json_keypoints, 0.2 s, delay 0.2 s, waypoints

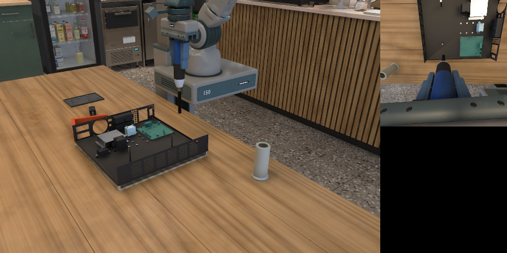R 350 -318 1042, 1 -1 -100, -100 -7 -1, 33. Base. Camera 1146 -868 1304, -72 54 -43, 59 81 0
{"arm": {"points": [348.8, -317.6, 1161.6, 376.1, -316.2, 1041.8, 323.7, -320.2, 1041.4]}, "base": [0.0, 0.0, 0.000]}

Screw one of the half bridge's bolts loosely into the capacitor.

{"arm": {"points": [252.3, -349.5, 1161.5, 274.2, -351.9, 1041.6, 231.7, -348.7, 1041.3]}}
